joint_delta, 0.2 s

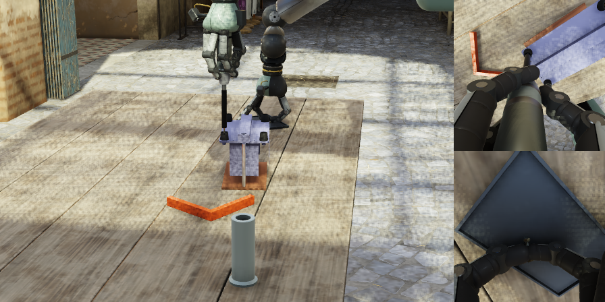R joints 52 58 -82 68 -57 -10 106, 494 -485 5, 4 -2 -100, 98 -17 4, 0, tips 0 -8 128, 23 90 139, 0 4 130, -23 98 134. L joints 108 21 -116 102 -69 12 -130, 511 92 269, 0 2 -100, -50 -87 -1, 24, tips 0 17 144, 23 1 145, 0 -25 147, -23 4 144. Torso joints 834. Camera 193 1647 568, 19 -94 -29, -98 -20 -1

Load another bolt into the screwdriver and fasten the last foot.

R502495499491495504497500t500502499i500504496m500496497r500497503 L499500500501501498501485t500482492i500500500m500525491r500500500
